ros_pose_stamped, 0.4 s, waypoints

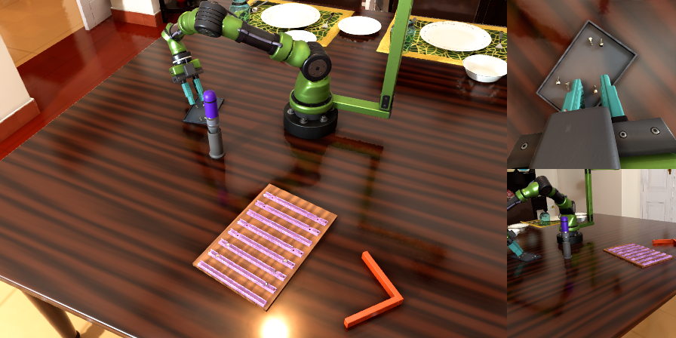R 55 -378 36, 30 45 -84, 83 -56 0, 26. Camera 1064 321 819, -66 -33 -68, -41 91 -4
pose: {position: {x: 0.0552, y: -0.3784, z: 0.0359}, orientation: {x: -0.848, y: -0.451, z: -0.246, w: 0.132}}
gripper: {position: 0.0264}

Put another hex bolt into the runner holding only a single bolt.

pose: {position: {x: 0.0547, y: -0.3781, z: 0.0315}, orientation: {x: -0.848, y: -0.452, z: -0.245, w: 0.130}}
